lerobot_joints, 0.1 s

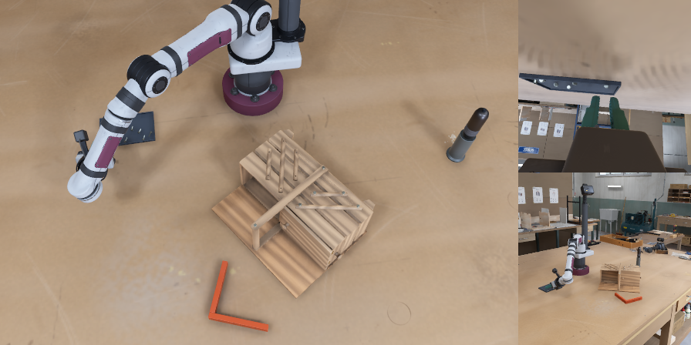R joints 50 78 55 -80 114 -73, 130 -407 36, -86 0 -51, 1 -100 0, 14. Camera 879 -82 1090, -49 5 -87, 13 99 -1
{"j1.pos": 50.2, "j2.pos": 77.5, "j3.pos": 54.5, "j4.pos": -79.9, "j5.pos": 114.4, "j6.pos": -73.1, "grip.pos": 18}

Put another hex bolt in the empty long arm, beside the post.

{"j1.pos": 50.0, "j2.pos": 79.7, "j3.pos": 52.4, "j4.pos": -80.4, "j5.pos": 114.6, "j6.pos": -73.4, "grip.pos": 18}
